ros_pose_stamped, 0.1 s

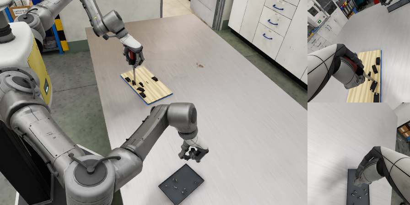R 592 -421 63, -36 -6 -93, 92 -18 -34, 0, tips 19 45 122, 20 57 123, 7 48 70, -11 45 62. L 531 143 152, -2 2 -100, -77 64 3, 19, tips 15 -30 133, 27 -64 135, 7 -67 134, -11 -46 60. Base. Camera 327 -848 794, 22 70 -67, 95 -30 0
right_pose: {position: {x: 0.5920, y: -0.4215, z: 0.0626}, orientation: {x: -0.753, y: -0.632, z: 0.159, w: 0.092}}
right_gripper: {position: 0.0000}
right_thumb: {thumb_x: 0.0188, thumb_y: 0.0452, thumb_z: 0.1223}
right_index: {index_x: 0.0200, index_y: 0.0568, index_z: 0.1233}
right_middle: {middle_x: 0.0071, middle_y: 0.0483, middle_z: 0.0696}
right_ring: {ring_x: -0.0106, ring_y: 0.0453, ring_z: 0.0622}
left_pose: {position: {x: 0.5310, y: 0.1427, z: 0.1518}, orientation: {x: 0.423, y: -0.906, z: -0.013, w: 0.003}}
left_gripper: {position: 0.0192}
left_thumb: {thumb_x: 0.0153, thumb_y: -0.0302, thumb_z: 0.1332}
left_index: {index_x: 0.0266, index_y: -0.0642, index_z: 0.1349}
left_middle: {middle_x: 0.0065, middle_y: -0.0670, middle_z: 0.1342}
left_ring: {ring_x: -0.0112, ring_y: -0.0462, ring_z: 0.0601}
base: {forward: 0.0000, left: 0.0000, turn_left: 0.000}

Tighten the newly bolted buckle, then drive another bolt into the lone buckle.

right_pose: {position: {x: 0.5994, y: -0.4015, z: 0.0702}, orientation: {x: -0.665, y: -0.721, z: 0.170, w: 0.097}}
right_gripper: {position: 0.0004}
right_thumb: {thumb_x: 0.0168, thumb_y: 0.0492, thumb_z: 0.1208}
right_index: {index_x: 0.0205, index_y: 0.0534, index_z: 0.1217}
right_middle: {middle_x: 0.0070, middle_y: 0.0479, middle_z: 0.0696}
right_ring: {ring_x: -0.0106, ring_y: 0.0444, ring_z: 0.0627}
left_pose: {position: {x: 0.5307, y: 0.1424, z: 0.1525}, orientation: {x: 0.423, y: -0.906, z: -0.012, w: 0.003}}
left_gripper: {position: 0.0044}
left_thumb: {thumb_x: 0.0053, thumb_y: -0.0579, thumb_z: 0.1229}
left_index: {index_x: 0.0238, index_y: -0.0527, index_z: 0.1307}
left_middle: {middle_x: 0.0061, middle_y: -0.0551, middle_z: 0.1292}
left_ring: {ring_x: -0.0112, ring_y: -0.0454, ring_z: 0.0607}
